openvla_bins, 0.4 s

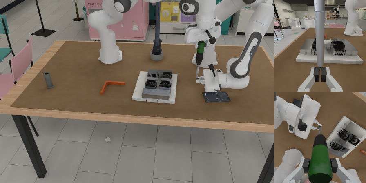R 350 -254 1372, 3 81 59, -95 21 -24, 37. L 365 -70 1506, -99 -5 13, 13 -58 80, 2. Camera 939, -3 -81 -59

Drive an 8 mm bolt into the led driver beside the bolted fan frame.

128 130 129 128 128 128 0 128 128 128 128 128 128 14
